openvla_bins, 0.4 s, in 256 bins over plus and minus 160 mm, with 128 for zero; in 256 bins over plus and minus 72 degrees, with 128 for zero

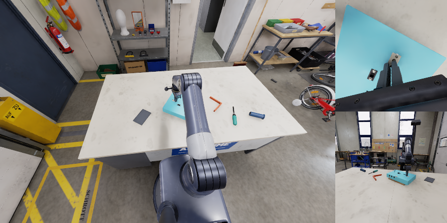R 73 -104 1016, 0 59 81, -31 -77 56, 6. Base. Head -6 54. Camera 842, 0 -59 -81

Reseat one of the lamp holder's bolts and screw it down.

128 128 128 128 115 110 0 128 128 128 128 128
